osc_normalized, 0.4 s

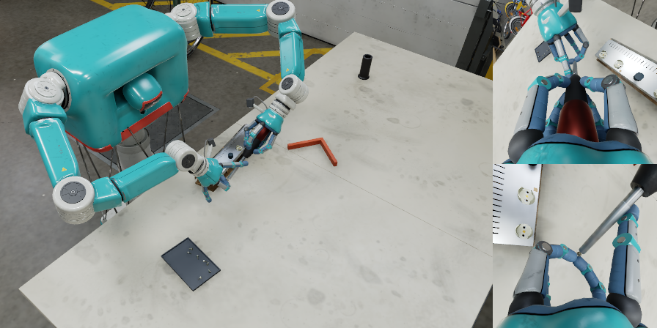R 456 -4 78, 24 56 -79, 92 -40 0, 0, tips 0 -6 110, 83 0 119, 0 5 110, -77 0 122. L 476 92 165, -14 -76 -64, -99 7 14, 23, tips 0 19 121, 18 0 121, 0 -17 121, -18 0 121. Base. Camera 1098 -713 1091, -45 56 -70, 78 63 0

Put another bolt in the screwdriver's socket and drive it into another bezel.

[0.000, 0.000, 0.000, 0.000, 0.000, 0.000, 1.00, 0.000, 0.000, 0.000, 0.000, 0.000, 0.000, 0.000, 0.000, 0.000, 0.000, 0.000, 0.000, -0.011, -0.038, -0.029, 0.000, 0.000, 0.000, 0.87, 0.000, 0.000, 0.000, 0.000, 0.000, 0.000, 0.000, 0.000, 0.000, 0.000, 0.000, 0.000, 0.000, 0.000, 0.000]
